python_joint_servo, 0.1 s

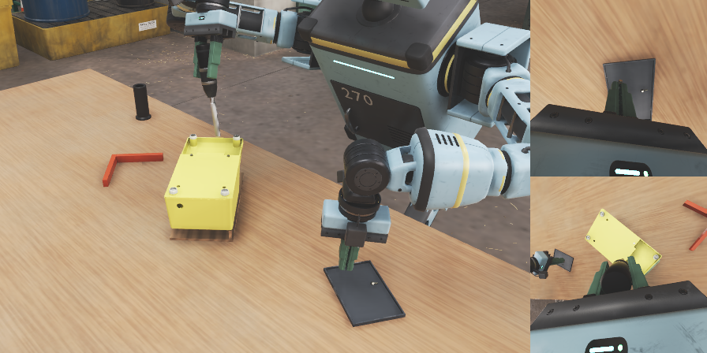R joints 135 44 -67 111 -86 95 -113, 513 -164 295, 37 22 -90, 7 -98 -21, 32. L joints 117 49 -85 99 -91 86 -91, 540 252 46, -1 -9 -100, -64 77 -7, 2. Torso joints 306. Base. Camera 1160 668 656, -61 -61 -51, -71 70 0
right.servo_j([2.362, 0.773, -1.176, 1.941, -1.503, 1.663, -1.969])
right.gripper.move(0.032)
left.servo_j([2.038, 0.861, -1.487, 1.726, -1.583, 1.506, -1.592])
left.gripper.move(0.002)
torso.move(0.306)
base.move(0.000, 0.000, 0.000)

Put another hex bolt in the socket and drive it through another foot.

right.servo_j([2.303, 0.710, -1.154, 1.952, -1.531, 1.518, -1.884])
right.gripper.move(0.000)
left.servo_j([2.024, 0.903, -1.435, 1.739, -1.493, 1.472, -1.425])
left.gripper.move(0.005)
torso.move(0.312)
